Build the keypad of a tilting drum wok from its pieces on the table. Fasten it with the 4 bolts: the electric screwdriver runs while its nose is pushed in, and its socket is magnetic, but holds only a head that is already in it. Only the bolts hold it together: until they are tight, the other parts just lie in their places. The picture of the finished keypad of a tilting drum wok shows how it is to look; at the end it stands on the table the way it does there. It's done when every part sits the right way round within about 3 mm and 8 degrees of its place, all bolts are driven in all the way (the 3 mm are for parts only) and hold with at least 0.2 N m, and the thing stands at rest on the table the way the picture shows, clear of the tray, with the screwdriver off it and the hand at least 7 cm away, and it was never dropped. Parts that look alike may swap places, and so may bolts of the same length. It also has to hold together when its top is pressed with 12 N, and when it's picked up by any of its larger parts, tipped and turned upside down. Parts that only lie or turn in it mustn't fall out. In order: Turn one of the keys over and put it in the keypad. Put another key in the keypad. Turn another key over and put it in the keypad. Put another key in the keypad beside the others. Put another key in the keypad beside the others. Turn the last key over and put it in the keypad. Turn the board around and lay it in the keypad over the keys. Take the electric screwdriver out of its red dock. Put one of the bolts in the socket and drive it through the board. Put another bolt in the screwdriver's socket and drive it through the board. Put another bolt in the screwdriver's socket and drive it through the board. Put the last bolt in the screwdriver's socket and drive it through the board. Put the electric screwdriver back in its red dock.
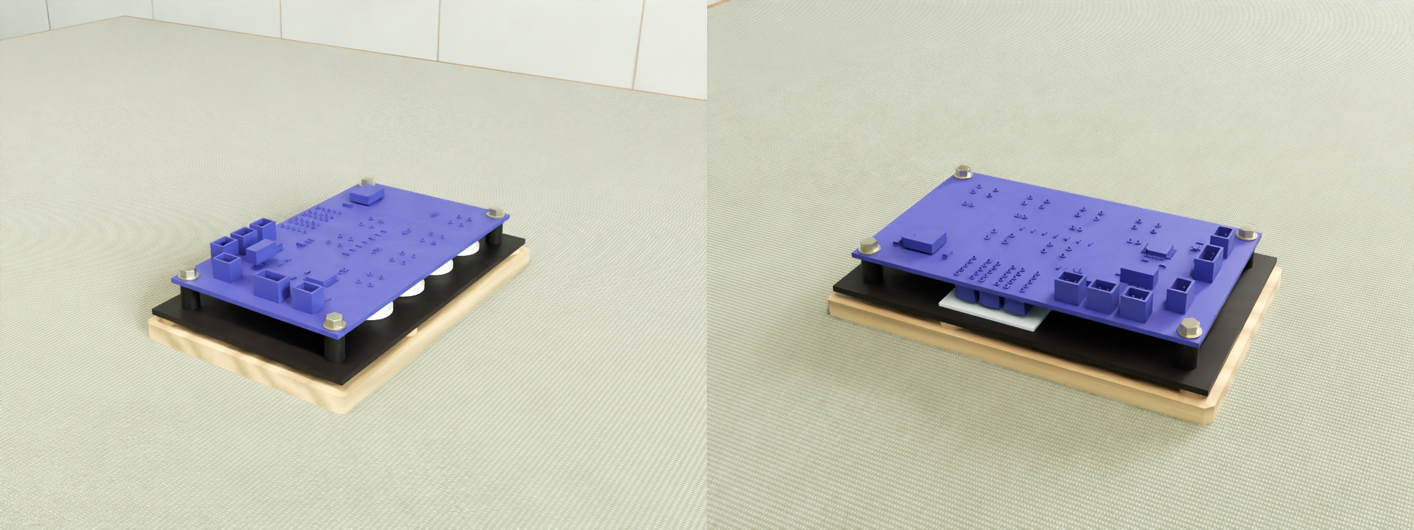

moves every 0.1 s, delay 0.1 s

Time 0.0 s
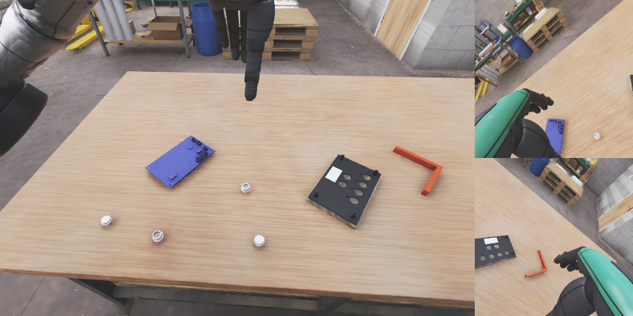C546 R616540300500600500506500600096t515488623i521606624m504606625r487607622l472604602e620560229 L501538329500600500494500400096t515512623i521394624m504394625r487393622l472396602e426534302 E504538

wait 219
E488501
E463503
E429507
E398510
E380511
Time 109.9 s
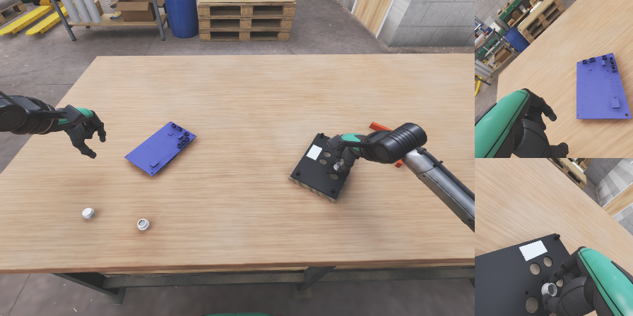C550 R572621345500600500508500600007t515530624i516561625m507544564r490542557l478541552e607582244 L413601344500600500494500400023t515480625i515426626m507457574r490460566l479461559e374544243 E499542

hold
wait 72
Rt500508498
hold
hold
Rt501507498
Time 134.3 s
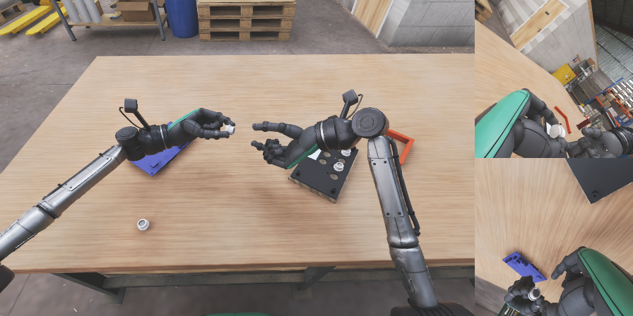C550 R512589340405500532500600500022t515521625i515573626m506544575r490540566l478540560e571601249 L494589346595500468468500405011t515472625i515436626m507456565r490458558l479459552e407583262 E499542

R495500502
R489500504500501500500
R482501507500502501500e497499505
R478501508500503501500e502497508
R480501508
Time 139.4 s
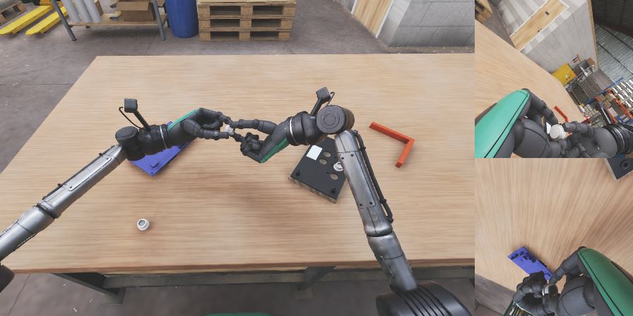C550 R499590345406499535499600500006t515531624i515561626m506544565r490542557l478541552e568600254 L494589346595500468468500405015t515475625i515434626m507456565r490458558l479459552e407583262 E499542

Lt500501500i500498500m500501503r500500502l500501502
Li500497499m500502504r500500504l501502503
Li500498499m500502505r500501503l500502505
Lm499500506
Lt500502499i500498500m499499505r500500502l500500503
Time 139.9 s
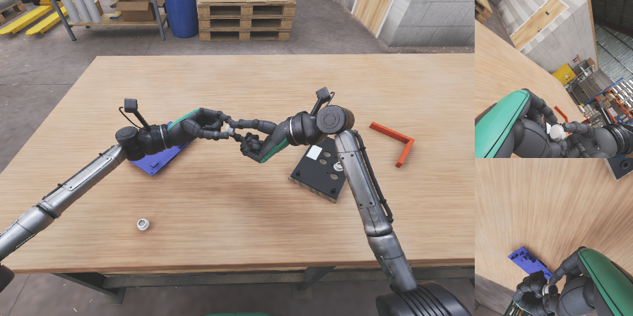C550 R499590345406499535499600500006t515531624i515561626m506544565r490542557l478541552e568600254 L494589346595500468468500405016t515476625i515431625m507458569r490459561l479461556e407583262 E499542

Lt500503499i500497500r500500502
Lt500503500l501500502
Lm500500501r500500502
Rt501507498 Lt501502500i500498500m500500501l500500501
L497499500r500500502
L493499502t500501500
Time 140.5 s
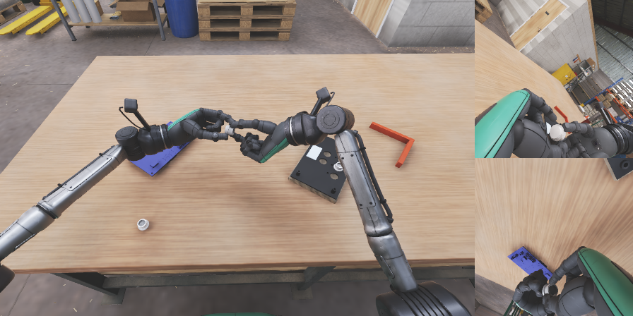C550 R499590345406499535499600500006t515531624i515561626m506544565r490542557l478541552e568600254 L494589346595500468468500405022t515479624i515427625m506457574r490459564l479461559e407583262 E499542

L486499504r500501501
R502500500501500499500 L479499506r500501501
R505500501502500497500 L474500506500500502500
R508501501503500493500 L472501505501500505500
R513501501504499489500 L471501503502499510500
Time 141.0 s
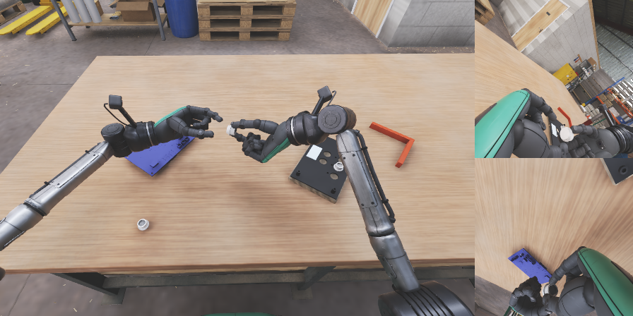C550 R500590345406501535502600502007t515531624i515561626m506544565r490542557l478541552e568600254 L484589349595502468468500405023t515480625i515426625m506457574r490460566l479461560e404582262 E499542

R517502502506498485500 L470501501502499514500
R519503503507498483500 L471501500503500517500
R520503504507498482500 L471502499503500518500
R521503505507497482500 L471502497503499519500
R521503505507496483500 L470501496503499520500
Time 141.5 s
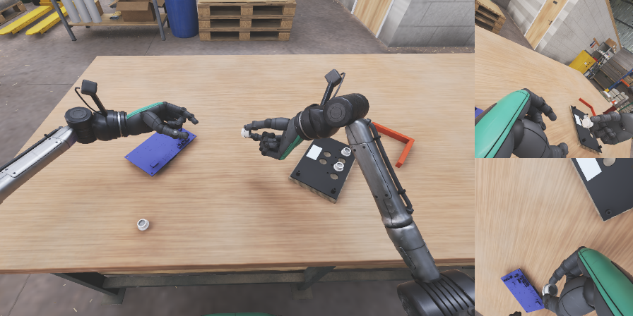C550 R510593347409524534530594514007t515531624i515561626m506544565r490542557l478541552e576597257 L469591349591529470470495405023t515480625i515426625m506457574r490460566l479461560e394573261 E499542

R521503504507495483500 L470502496504499520500
R521503504506494483500e519488507 L471503496504499519500
R521503504506494482500 L472503496504498519500
R521503504506493482500 L473501496503498519500
R521503504506493483500 L473501496503498519500
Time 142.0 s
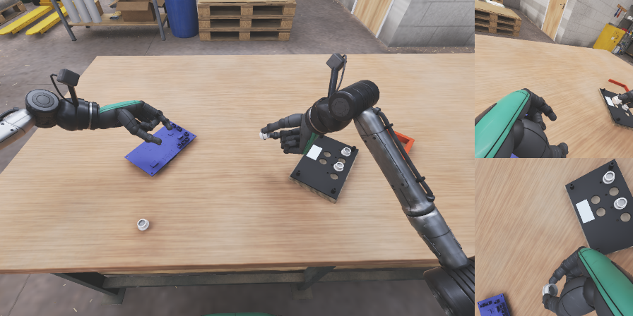C550 R521596349417548529555578529006t515531624i515561626m506544565r490542557l478541552e585591261 L453594347576561476475492403023t515480625i515426625m506457574r490460566l479461560e385561256 E499542

R521504504506493483500 L472501496504498519500
R520503504506493483500 L472503495504498519500
R519503504506492483500 L473502496504498519500e490481491
R520503505505491483500 L473503496504498519500
R521503505504491484500 L472503496505498519500
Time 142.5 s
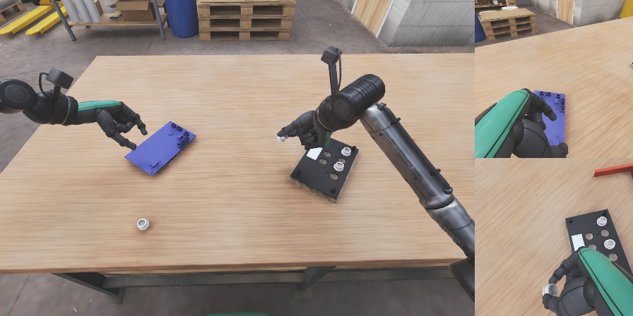C550 R532598351431569524571555545006t515531624i515561626m506544565r490542557l478541552e592585263 L438596345551584483482492402023t515480625i515426625m506457574r490460566l479461560e379552251 E499542

R521504505502490484500 L473504496505497519500
R520504505502489484500 L474504497505497519500
R520505504502489484500 L474504497505497519500
R519505504502489485500 L473504497505497519500
R519505505502488485500 L475504496505497517500
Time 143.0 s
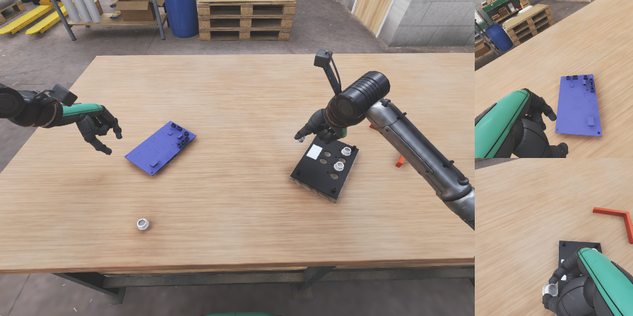C550 R544601353450585516573531561006t515531624i515561626m506544565r490542557l478541552e598579264 L422599344520598494490496401023t515480625i515426625m506457574r490460566l479461560e375546246 E499542

R520504505501488484500 L478503496504498514500
R520503505501488485500e510487501 L484503498503499510500
R520504505501488485500 L490502500502499507500
R520504505500488485500
R520504505498487486500 L499501500
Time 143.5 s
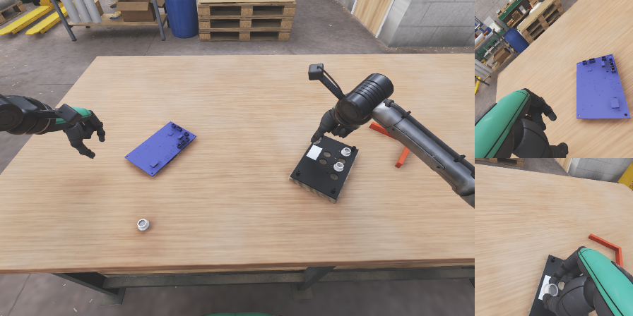C550 R555604356473596509563511577006t515531624i515561626m506544565r490542557l478541552e603574265 L412601343501600500494500400023t515480625i515426625m506457574r490460566l479461560e374544242 E499542

R520503505497487486500
R518505503497487487500
R516508503498489488500
R513512502498491490500 L501499500
R508515501499494494500
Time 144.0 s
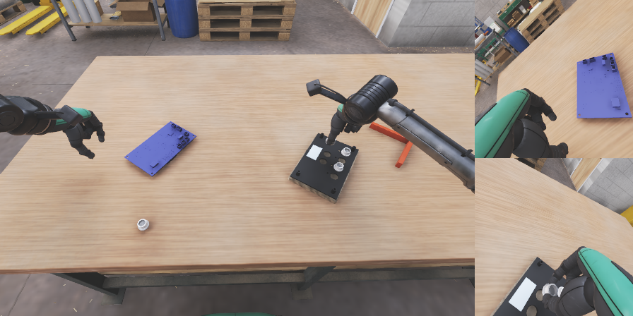C550 R566608358495600501546502589006t515531624i515561626m506544565r490542557l478541552e606570265 L412601343500600500494500400023t515480625i515426625m506457574r490460566l479461560e374544242 E499542

R504516500500497497500
R502513500500499498500t502508498
R500507500
R500503500
hold
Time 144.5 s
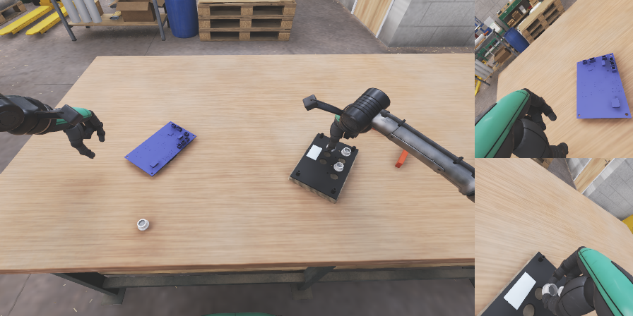C550 R567614358500600500542500591006t516531624i515561626m506544565r490542557l478541552e606571264 L412601344501600500494500400023t515480625i515426625m506457574r490460566l479461560e374544242 E499542

Rt500507498
hold
hold
hold
hold
hold
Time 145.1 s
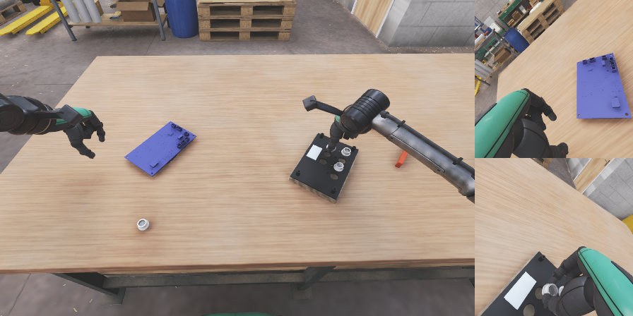C550 R568614358500600500542500591006t516531624i515561626m506544565r490542557l478541552e606571264 L412601344501600500494500400023t515480625i515426625m506457574r490460566l479461560e374544242 E499542

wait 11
Rt499507498
hold
hold
Rt501507499
hold
hold
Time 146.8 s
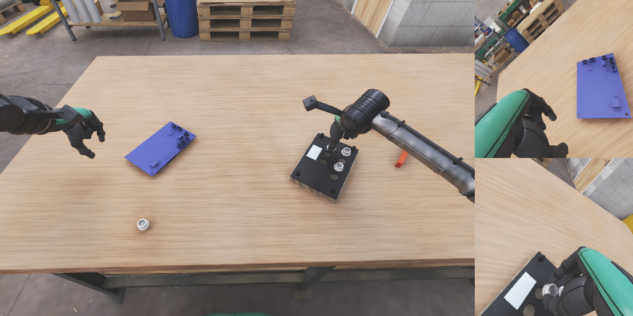C550 R568614358500600500542500591007t514531624i515561626m506544565r490542557l478541552e606571264 L412601344501600500494500400023t515480625i515426625m506457574r490460566l479461560e374544242 E499542

Rt501508498
hold
hold
hold
hold
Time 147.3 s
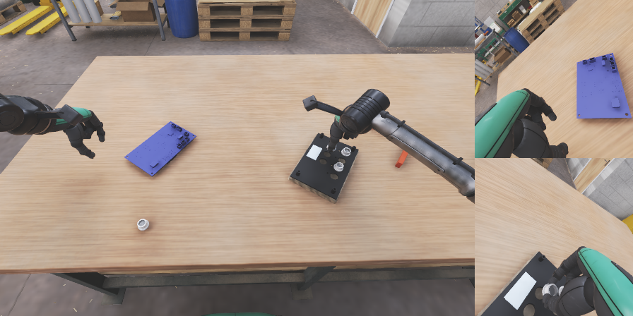C550 R568614358500600500542500591006t515531625i515561626m506544565r490542557l478541552e606571264 L412601344501600500494500400023t515480625i515426625m506457574r490460566l479461560e374544242 E499542

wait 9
R500501500
R500503501
R500507501
R500510501
R499511501
R499509501
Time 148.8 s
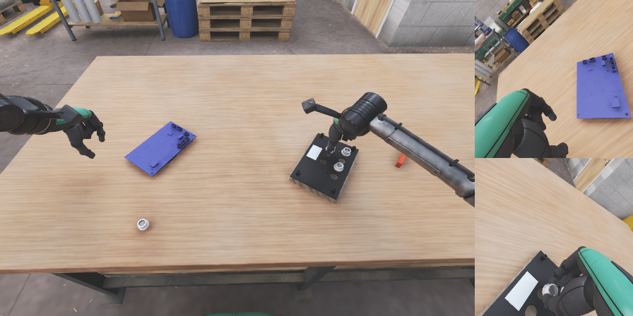C550 R568617358500600500542500591006t515531625i515561626m506544565r490542557l478541552e605572264 L412601344501600500494500400023t515480625i515426625m506457574r490460566l479461560e374544242 E499542

R500506500
R500505500t501508498
R500504500
R500504499
R500504499t501508498
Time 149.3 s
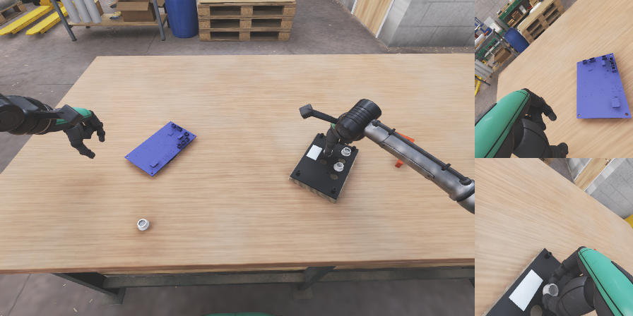C550 R567620359500600500542500591006t515531625i515561625m506544565r490542557l478541552e604573264 L412601344501600500494500400023t515480625i515426625m506457574r490460566l479461560e374544243 E499542

hold
R501502500
hold
hold
Ri501493498
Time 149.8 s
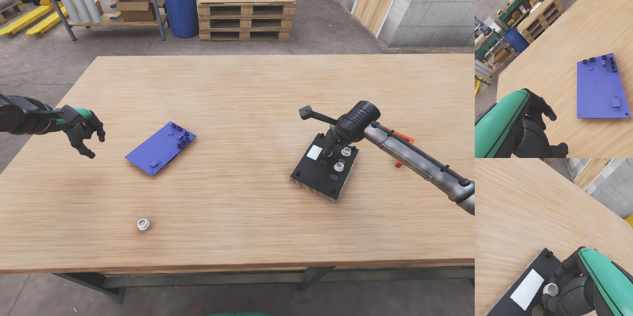C550 R567621359500600500542500591007t516531625i515560625m506544565r490542557l478541552e604573264 L412601344501600500494500400023t515480625i515426625m506457574r490460566l479461560e374544243 E499542

hold
hold
hold
Rt500508498
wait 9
Rt499508498
hold
R501501500
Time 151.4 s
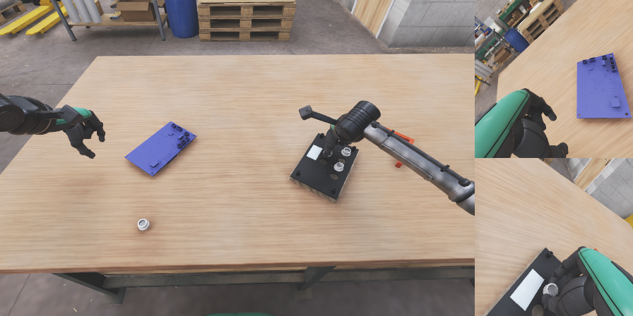C550 R567621359500600500542500591007t516530625i516560625m506544565r490542557l478541552e604573264 L412601344501600500494500400023t515480625i515426625m506457574r490460566l479461560e374544243 E499542

R501499500
R501497500
R501494500t500508498
R501494500
R501495500
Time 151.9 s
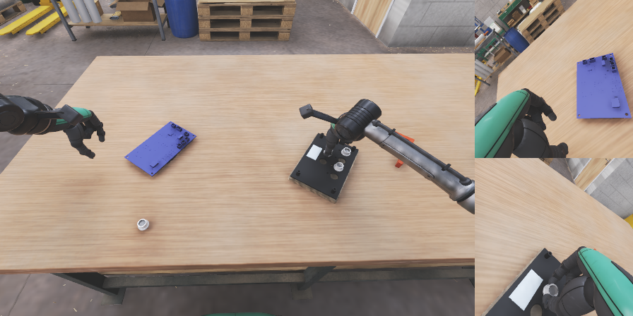C550 R567620358500600500542500591006t514531625i516560625m506544565r490542557l478541552e604573264 L412601344501600500494500400023t515480625i515426625m506457574r490460566l479461560e374544243 E499542

R500497500
R500498500t501508498
hold
L500500500
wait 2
Rt502508498
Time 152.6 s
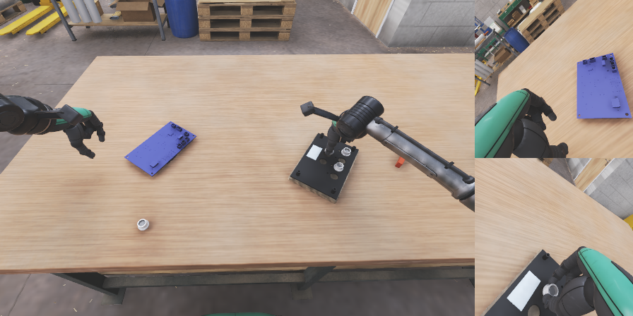C550 R567619359500600500542500591006t514531625i516560625m506544565r490542557l478541552e604573264 L412601344501600500494500400023t515480625i515426625m506457574r490460566l479461560e374544242 E499542

hold
hold
hold
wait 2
Rt500508498
hold
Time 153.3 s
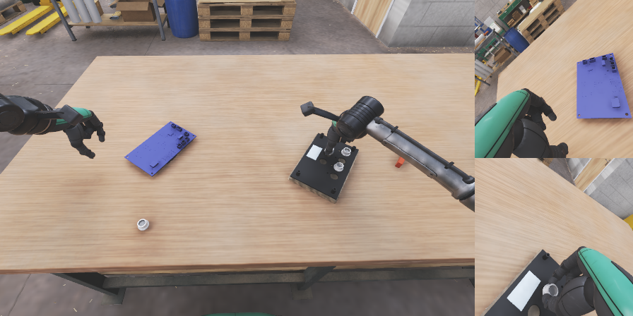C550 R567619359500600500542500591006t516531625i516561625m506544565r490542557l478541552e604573264 L412601344501600500494500400023t515480625i515426625m506457574r490460566l479461560e374544243 E499542

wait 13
Rt501508498
hold
hold
hold
hold
hold
hold
hold
hold
R500501499
R500502499
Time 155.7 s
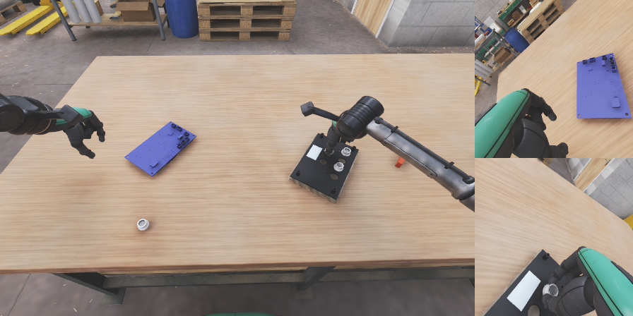C550 R567619359500600500542500591006t515531625i516561625m506544565r490542557l478541552e604573264 L412601344501600500494500400023t515480625i515426625m506457574r490460566l479461560e374544243 E499542

R500504500e501498501
R500505500
R500505500
R499505500
R500504500i501494498
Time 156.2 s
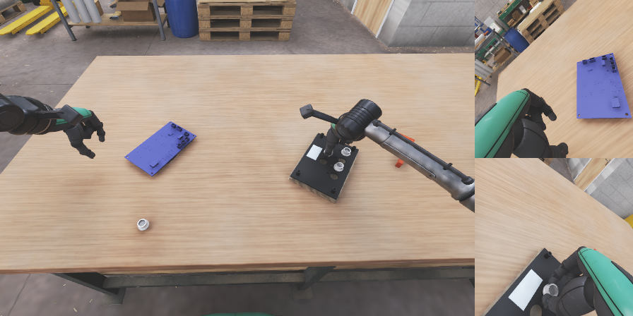C550 R567621358500600500542500591006t515531625i516560625m506544565r490542557l478541552e605572264 L412601344501600500494500400023t515480625i515426625m506457574r490460566l479461560e374544242 E499542

R501503500
hold
hold
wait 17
R501501500
R501499500
